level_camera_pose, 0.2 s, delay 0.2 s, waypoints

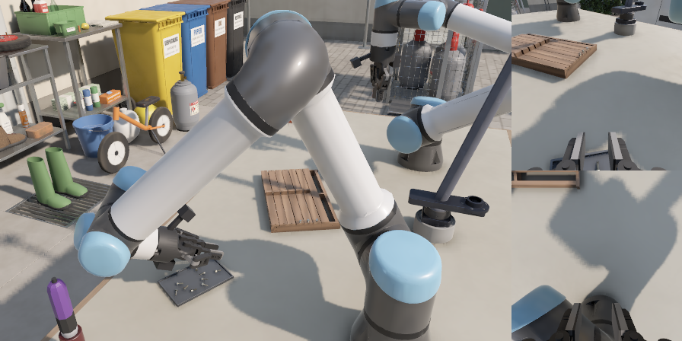R 382 431 1331, 0 100 -1, -8 1 100, 30. L -114 625 787, 77 49 41, 47 0 -88, 23. Camera 1454, -1 47 88, 100 2 0
R596608583500600499492501600030 L472656447577549541547500412023

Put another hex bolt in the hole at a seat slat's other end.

R596608583499600500493500600030 L471662446577547544550500413023
